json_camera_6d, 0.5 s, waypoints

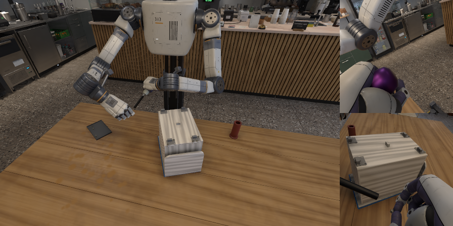R -194 8 793, 23 49 84, 82 37 -44, 0, tips 18 42 105, 20 54 107, 7 45 62, -10 43 56, -22 42 51. L -98 -126 935, -12 39 91, 83 54 -12, 0, tips 36 -65 102, 20 -35 72, 6 -34 71, -9 -32 64, -22 -31 61. Base. Camera 712, 0 -79 -62
{"right": {"position": [-0.194, 0.008, 0.793], "rotation": [0.528, -0.788, 0.315, 0.817, 0.371, -0.442], "gripper": 0.000, "thumb": [0.018, 0.042, 0.105], "index": [0.020, 0.054, 0.107], "middle": [0.007, 0.045, 0.062], "ring": [-0.010, 0.043, 0.056], "little": [-0.022, 0.042, 0.051]}, "left": {"position": [-0.098, -0.126, 0.935], "rotation": [0.542, -0.745, 0.389, 0.831, 0.544, -0.118], "gripper": 0.000, "thumb": [0.036, -0.065, 0.102], "index": [0.020, -0.035, 0.072], "middle": [0.006, -0.034, 0.071], "ring": [-0.009, -0.032, 0.064], "little": [-0.022, -0.031, 0.061]}, "base": [0.000, 0.000, 0.000]}

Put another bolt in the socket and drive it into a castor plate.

{"right": {"position": [-0.178, -0.004, 0.789], "rotation": [0.423, -0.835, 0.353, 0.883, 0.292, -0.368], "gripper": 0.000, "thumb": [0.020, 0.052, 0.099], "index": [0.021, 0.044, 0.101], "middle": [0.007, 0.044, 0.063], "ring": [-0.011, 0.043, 0.056], "little": [-0.021, 0.042, 0.051]}, "left": {"position": [-0.098, -0.127, 0.934], "rotation": [0.542, -0.742, 0.393, 0.831, 0.544, -0.120], "gripper": 0.000, "thumb": [0.033, -0.070, 0.099], "index": [0.021, -0.042, 0.054], "middle": [0.007, -0.045, 0.057], "ring": [-0.010, -0.042, 0.057], "little": [-0.022, -0.042, 0.048]}, "base": [0.000, 0.000, 0.000]}
